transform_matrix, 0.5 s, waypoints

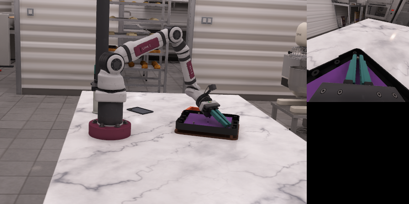R 479 -8 53, 46 -78 -42, -86 -50 -1, 8. Camera -8 -1574 498, 11 97 -22, 99 -10 5
matrix: 0.201 -0.863 0.463 0.479 -0.363 -0.504 -0.783 -0.008 0.910 -0.010 -0.415 0.053; gripper: 0.008

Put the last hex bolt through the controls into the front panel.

matrix: 0.215 -0.857 0.469 0.475 -0.363 -0.516 -0.776 -0.003 0.907 -0.003 -0.422 0.067; gripper: 0.023
